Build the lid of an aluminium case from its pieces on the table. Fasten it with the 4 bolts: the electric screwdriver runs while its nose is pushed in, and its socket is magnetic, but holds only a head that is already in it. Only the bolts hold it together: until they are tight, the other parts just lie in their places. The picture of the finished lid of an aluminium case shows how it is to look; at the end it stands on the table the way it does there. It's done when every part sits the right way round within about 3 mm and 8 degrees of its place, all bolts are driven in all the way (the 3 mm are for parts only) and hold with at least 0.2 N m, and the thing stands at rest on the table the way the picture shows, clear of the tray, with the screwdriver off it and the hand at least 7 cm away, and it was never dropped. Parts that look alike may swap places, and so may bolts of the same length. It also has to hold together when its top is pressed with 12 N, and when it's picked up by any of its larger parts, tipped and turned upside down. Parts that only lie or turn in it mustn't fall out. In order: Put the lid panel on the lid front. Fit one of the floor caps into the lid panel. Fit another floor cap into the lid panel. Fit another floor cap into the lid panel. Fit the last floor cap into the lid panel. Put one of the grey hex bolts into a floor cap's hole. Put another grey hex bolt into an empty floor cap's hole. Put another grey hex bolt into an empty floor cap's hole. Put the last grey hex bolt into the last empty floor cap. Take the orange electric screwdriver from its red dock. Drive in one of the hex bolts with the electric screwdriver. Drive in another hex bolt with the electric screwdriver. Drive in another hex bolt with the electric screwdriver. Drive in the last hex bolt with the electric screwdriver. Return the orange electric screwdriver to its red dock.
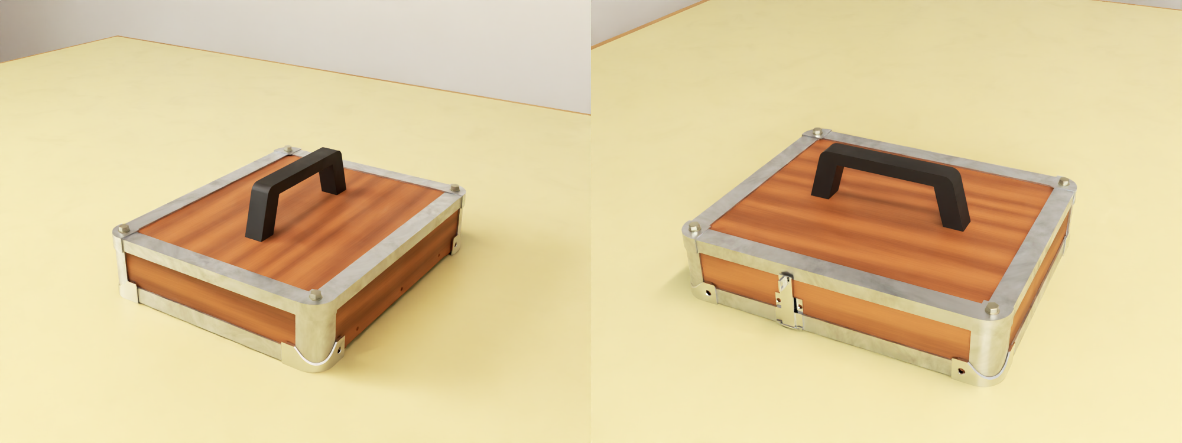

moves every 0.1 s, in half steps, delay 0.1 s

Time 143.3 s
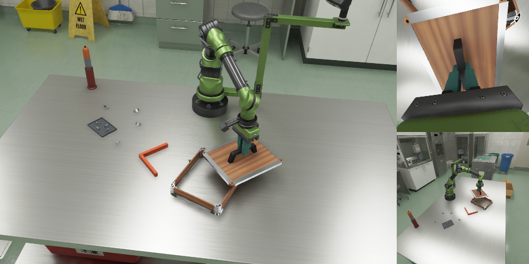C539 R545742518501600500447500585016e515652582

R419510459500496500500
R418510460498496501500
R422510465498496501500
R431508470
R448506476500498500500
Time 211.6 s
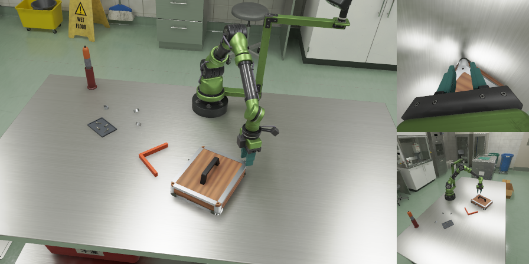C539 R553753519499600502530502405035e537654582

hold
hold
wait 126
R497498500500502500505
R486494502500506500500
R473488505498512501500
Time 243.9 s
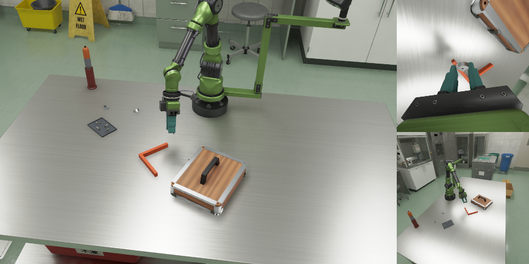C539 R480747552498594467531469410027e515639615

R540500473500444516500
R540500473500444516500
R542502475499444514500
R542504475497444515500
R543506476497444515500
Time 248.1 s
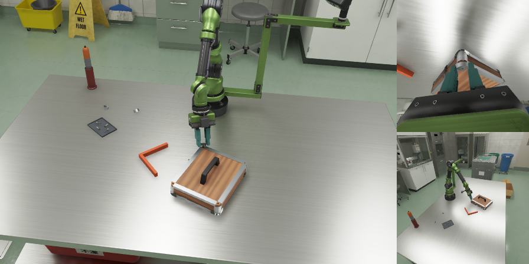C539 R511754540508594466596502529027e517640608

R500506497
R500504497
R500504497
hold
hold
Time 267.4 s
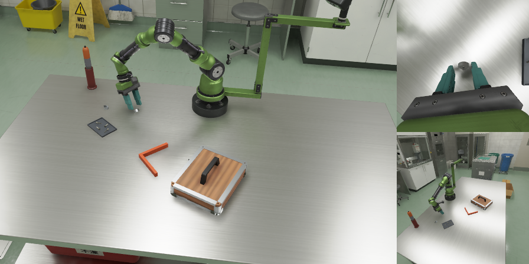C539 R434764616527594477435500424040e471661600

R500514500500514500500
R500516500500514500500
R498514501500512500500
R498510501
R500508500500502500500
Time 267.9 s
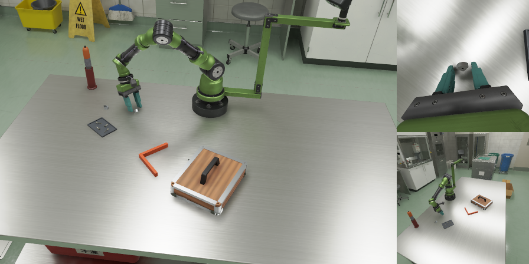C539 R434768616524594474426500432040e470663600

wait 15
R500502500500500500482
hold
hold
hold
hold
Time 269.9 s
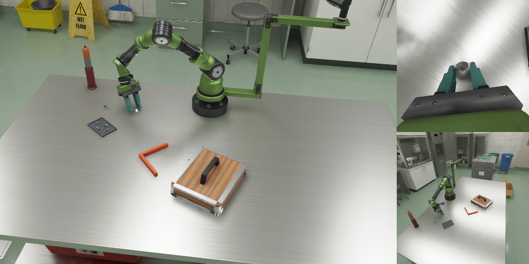C539 R434768616524594474426500433035e469663600

hold
R502502499500500500494
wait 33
R502500499
R500496497500502500500
R500486494502504499500
R501472483503508497500
R501460467506514495500
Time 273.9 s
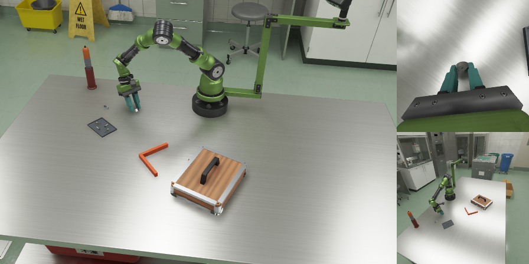C539 R434767616523594474424501434027e470663599

R503448452512522492500
R506442439513530491500
R508446427515536490500
R511452419518538487500e552494453
R515462410519540489500
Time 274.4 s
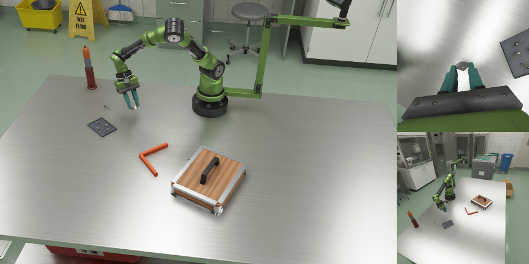C539 R435754601524595478412512454027e483657592

R518474408519542489500
R518484405521544490500
R518492405521544490500
R522500404519544491500
R524502405519542491500
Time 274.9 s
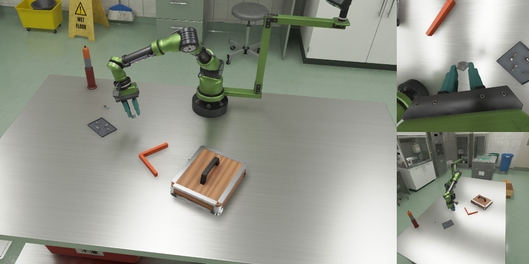C539 R440747576527595487404526496027e495660578

R528502404520540493500
R529500406519540494500e537542452
R534498407517540496500
R536498410517538496500
R542500411517536496500
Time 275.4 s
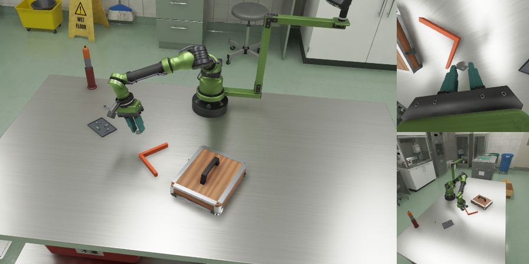C539 R447747550528596494412529537027e505671565

R546502410519536497500
R550502411519534497500
R556502415516534497500
R555506417517534498500
R555508420517534498500
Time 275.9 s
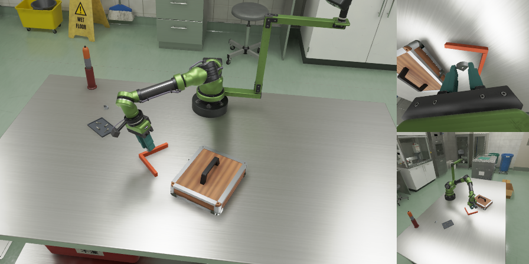C539 R461747526530595501430522568027e513681557

R561510423516532500500
R566510427516530500500
R569510430516530500500
R566510432514530501500
R560508440511526501500
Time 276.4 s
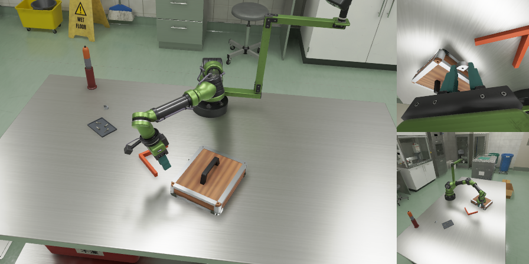C539 R476749507532595506452510587027e518693552

R550506454510522499500
R535504467507516499500
R521502479504510499500
R509502489
hold
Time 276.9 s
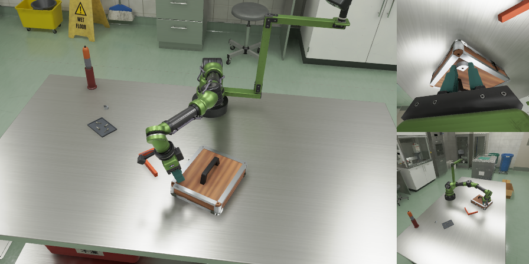C539 R490751493533594510471501596027e517700550

hold
hold
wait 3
R500500500501500502500
hold
hold
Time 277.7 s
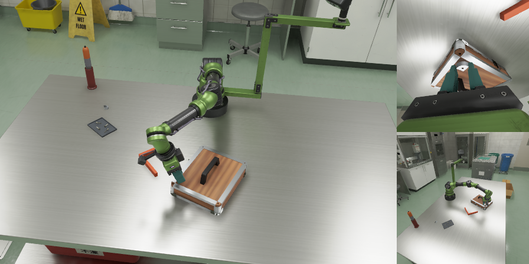C539 R490751493533594510471500596027e517700550

hold
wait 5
R497498500
R494498500
R489500496500502500500
R482502492
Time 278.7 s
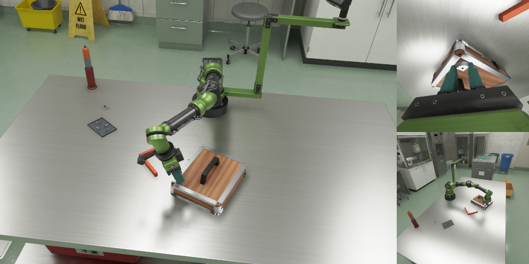C539 R490751493533594510471500596027e516700550

R477502491498502501500
R477504491
R483506493
R489510496
R496512498
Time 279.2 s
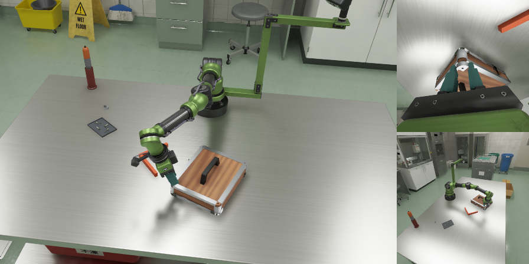C539 R484752491532594509472500596027e508702551

R500512500
R506512500
R504510502
R501506502
R501506502
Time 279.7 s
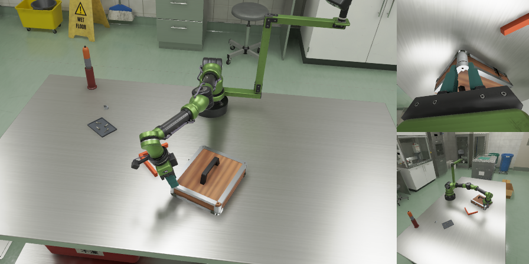C539 R484755491532594509472500596027e509704550

hold
hold
R502502499
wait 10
R500502500500500500514
R500502500500500500508
hold
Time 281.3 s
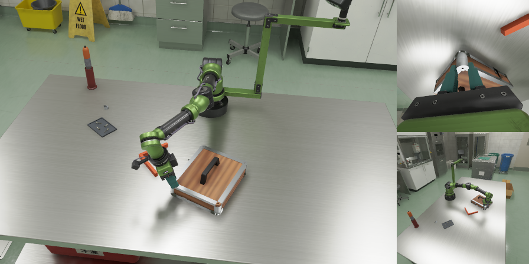C539 R484756491532594509472500596027e509704550

hold
hold
R500496500
R497490500
R496484498
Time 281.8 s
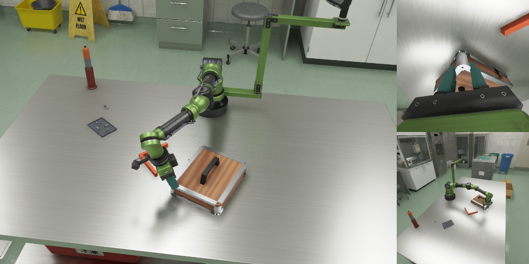C539 R484755491532594509472500596035e510704550

R493480498
R494482500
R494484500
R497490500
hold
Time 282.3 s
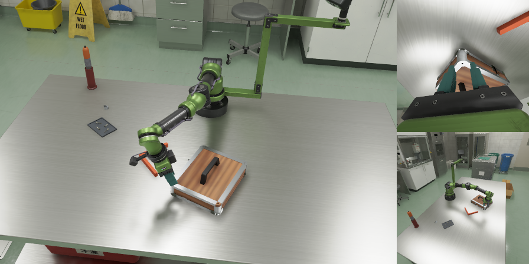C539 R483751491532594509472500596035e506702551

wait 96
R500500500500500500540
R492500507500496500540
R481500514497490500540
R463500527493482501540
R449502539489472502540e511488501
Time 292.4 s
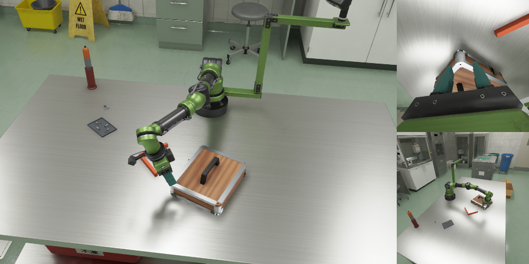C539 R481751492532594509469501595054e506701551

R438504551486462502500
R432504562486454502500
R430504569486452502500
R427502571484450503500
R430502574484450503500
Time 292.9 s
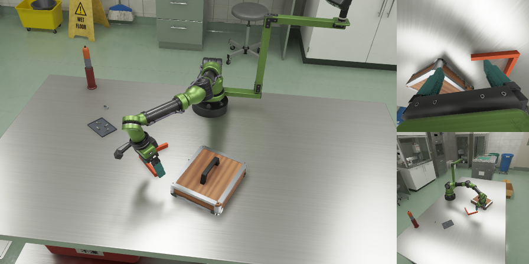C539 R464752507527596508437512577094e508695552

R434500576486448502500
R435498580487448503500
R436498582487446503500
R439500582487446503500
R442500582487444503500e476470521
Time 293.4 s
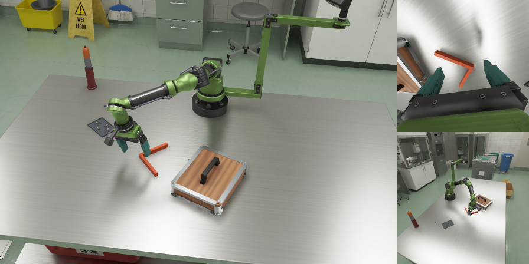C539 R446752528522597506408518536094e503685557

R443502584488444505500
R443504587488444505500
R447502588488442505500
R453502589488442505500
R454502587491442505500
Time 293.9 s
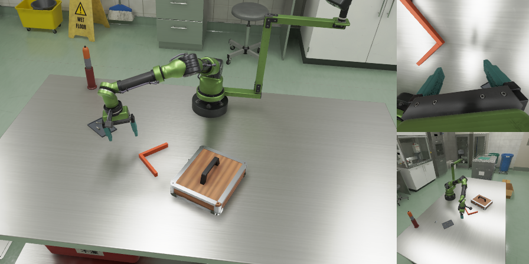C539 R430752552515599504403516482094e495676564

R454502590491440505500
R455502592492440507500
R458502592492442507500
R461504589494442505500
R464504590494440505500
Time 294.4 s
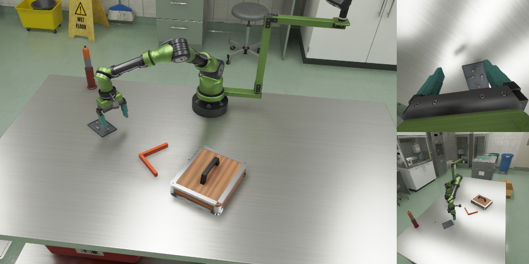C539 R418753577508600502427507432094e485668576

R464504590495440507500e468484546
R465502591495442507500
R469502583497446505500
R474500573500452506500
R481498554500464506500
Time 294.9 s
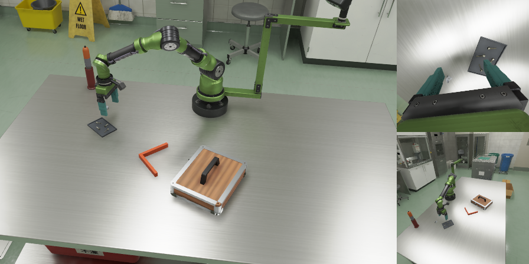C539 R408754601502600500473501404094e476663590

R489498536500478503500
R494500518500490500500
R498500507500496500500
hold
hold
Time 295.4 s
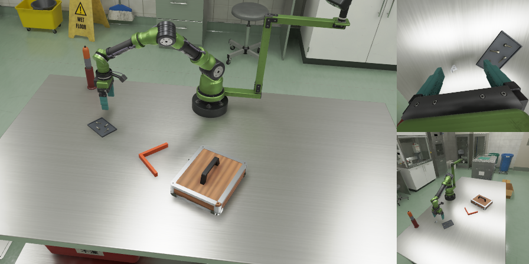C539 R405754610500600500493500400094e473662596

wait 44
R500500500500500500460
R500500500498504501460
R498502501497510503460
R497504503493520504500
R497504505488530505500
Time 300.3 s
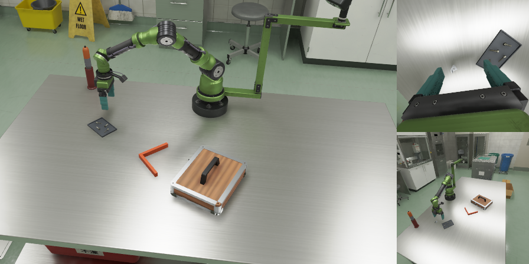C539 R405754610499600499489499401094e474662596

R495506507484540506467
R494508508478548506500
R494508508476552505500
R495506507476552503500
R495506510474550501500
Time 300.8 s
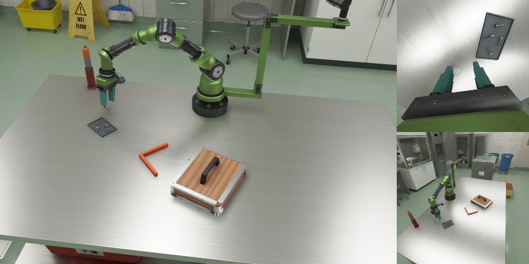C539 R404756611492599486457484411048e473661599

R495508510473550500500e491502514
R494508508472550498500
R494508508472550495500
R495508507469548492500e484512506
R495508507468546491500e480522496
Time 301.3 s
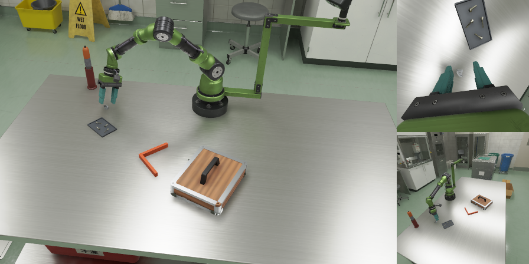C539 R402758614480592466419465453048e470661603

R494508508467546489500e477528491
R494508508467546489500e474534488
R494510508467544486500e472536492
R494510508466542485500e471542491
R495508510464540483500e469546492
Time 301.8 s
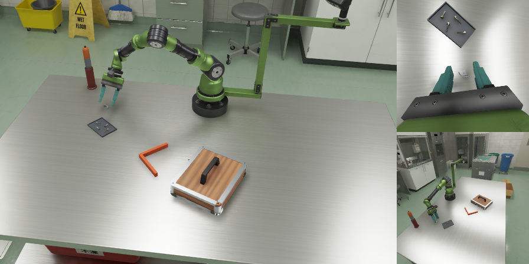C539 R401760616471581450405468503048e464669601

R494508508463540482500e469548495
R494508508466536482500e471550494
R495506507470530484500e475546495
R495504504475522487500
R497504503484514490500e487522503
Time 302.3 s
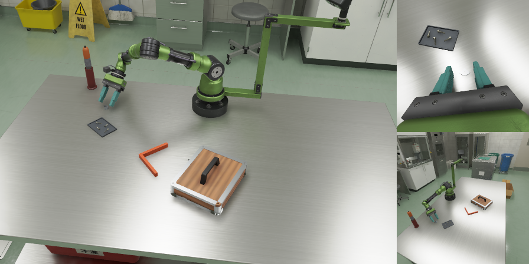C539 R399762618463568437410492543048e456682599

R498504501490508495500
hold
hold
hold
hold
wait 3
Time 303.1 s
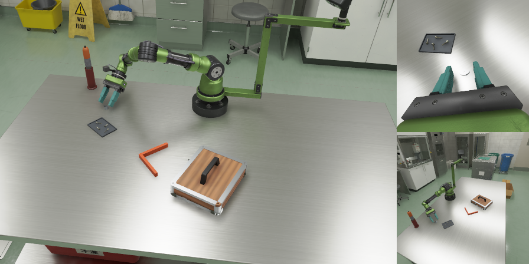C539 R399763619462564434413500550048e454685600

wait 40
R500500500500500500496
R500504500e498510494
R500506500e496518490
R499510498500498500500
R499510498e495520491
R500512500
R499510498
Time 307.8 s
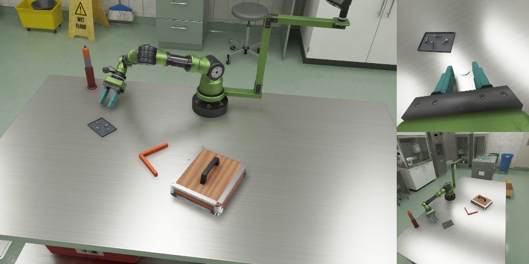C539 R399765619462564434413500549044e453689598

R500508500
R500504500
hold
hold
R500500500500500500479
hold
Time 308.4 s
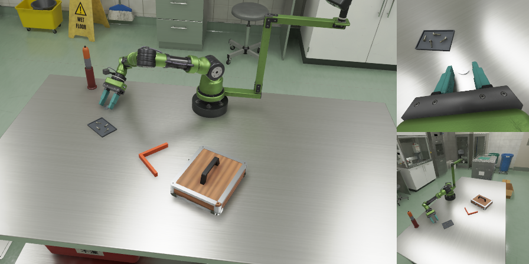C539 R399767619462564433413500549044e453690598

hold
hold
hold
hold
R500500500500500500494
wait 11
R502498499
R502494499502500499500
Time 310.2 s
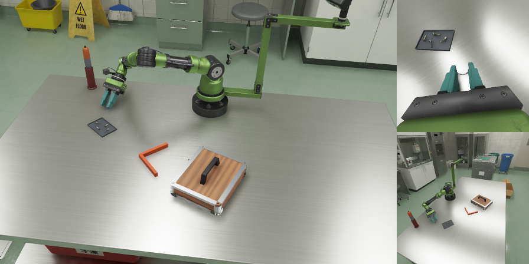C539 R399767619462564433413500549027e453690598

R505488493504500499500
R511482485511498498500
R519478473523498496500
R529478457533496492500
R537480444540496492500
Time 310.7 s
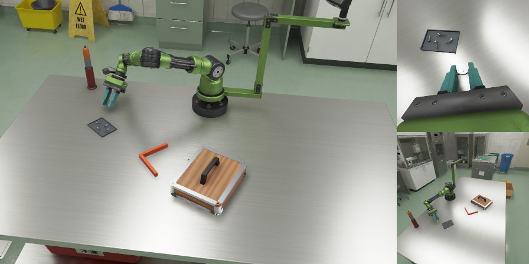C539 R402762614465573442412496548027e458687591

R543484439545494490500e596512388
R544488435549494489500
R546492431548492488500
R546496431548492488500
R546500431548492485500
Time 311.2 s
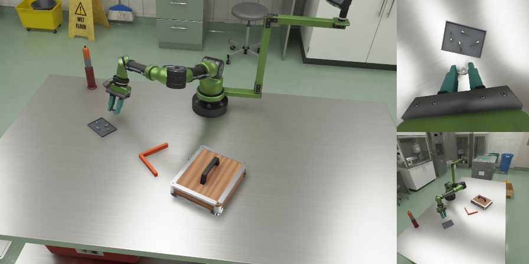C539 R414758597475594478409485538027e484690562

R547502432548492485500e588556452
R547500435548492485500
R549500434548492482500
R547502432547494481500
R546504434547494481500
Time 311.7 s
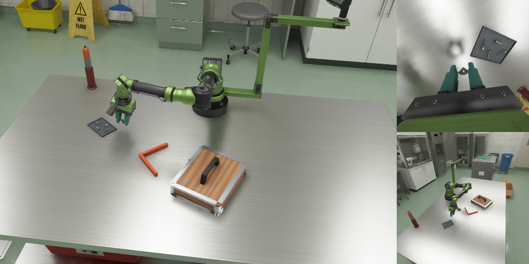C539 R427758578490597522404484524027e508703551

R546508434547492481500
R546510434544494480500
R546514437541494480500e492526499
R539518445538496480500
R530522455531496484500
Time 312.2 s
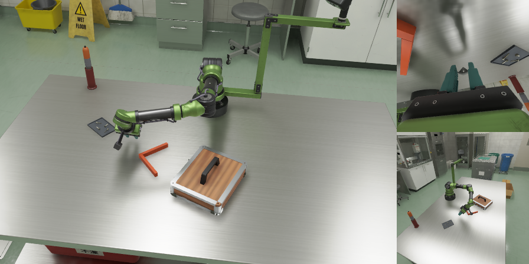C539 R439761560503580560401494513027e512711549

R521520469521498490500
R511518482510500494500
R505516493505500496500
R502512499
R500508500
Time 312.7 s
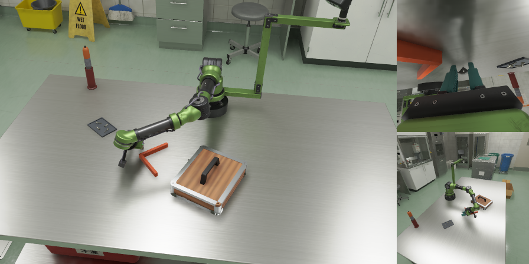C539 R443766554508570571401500511027e507715550

hold
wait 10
R500500500500500500517
hold
hold
hold
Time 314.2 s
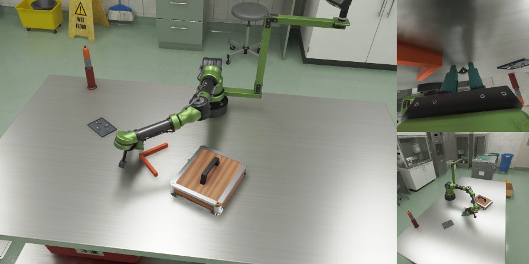C539 R443767554508571570401500511028e507715550

hold
hold
R500498500
R500494500
R500490500496500501500
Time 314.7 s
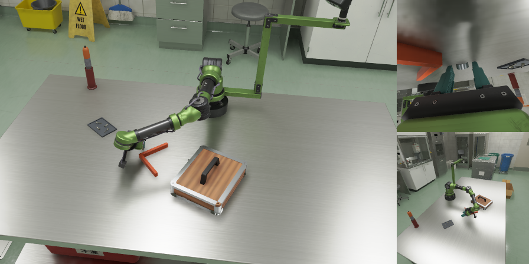C539 R443766554508571570401500511044e507715550

R500488500490500501500
R500488500481500503500
R499488498471500504500
R499490498461500504500
R499496498451500505500
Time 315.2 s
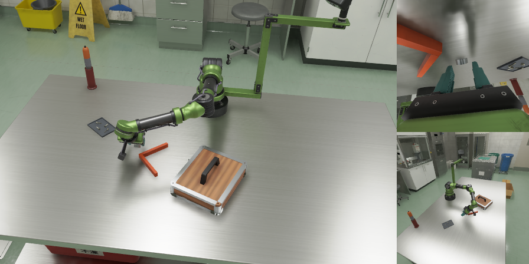C539 R443763554506582557401500511044e511711549

R502498499447500506500e540474500
R502498499446500507500
R499500498446500507500
R499500498444500506500
R502500499444500506500e508466506
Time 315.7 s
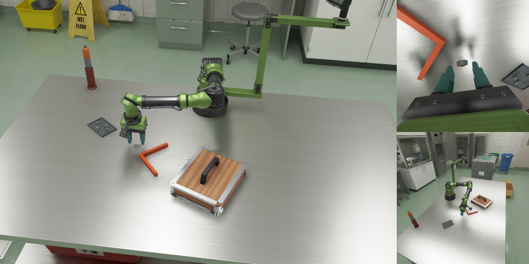C539 R443763554501600510401500511044e520702550

R502500499446500507500
R499500498446500507500
R499500498444500506500
R500500500446500505500e459462514
R500500500446500505500
